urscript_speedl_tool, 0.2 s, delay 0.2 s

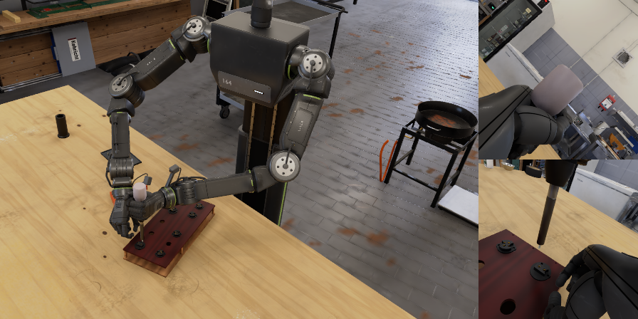R -243 972 967, 37 93 -10, -26 0 -97, 2, tips 15 29 90, 15 50 92, 6 37 62, -8 34 55, -18 33 50. L -259 794 916, -100 -9 -1, -2 10 100, 0, tips 30 -55 85, 17 -30 59, 4 -29 59, -8 -25 55, -18 -24 54. Base. Camera 1787, 4 57 82, 100 -8 0

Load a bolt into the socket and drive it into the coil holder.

speedl(in_tool([-0.053, 0.024, 0.019, 0.00, 0.00, 0.00]), a=5) # right
rq_move(248) # right
set_thumb([0.000, 0.000, 0.000]) # right
set_index([0.000, 0.000, 0.000]) # right
set_middle([0.000, 0.000, 0.000]) # right
set_ring([0.000, 0.000, 0.000]) # right
set_little([0.000, 0.000, 0.000]) # right
speedl(in_tool([-0.018, 0.006, -0.001, 0.00, 0.00, 0.00]), a=5) # left
rq_move(255) # left
set_thumb([0.000, 0.000, 0.000]) # left
set_index([0.000, 0.000, 0.000]) # left
set_middle([0.000, 0.000, 0.000]) # left
set_ring([0.000, 0.000, 0.000]) # left
set_little([0.000, 0.000, 0.000]) # left
set_base([0.000, 0.000, 0.00])
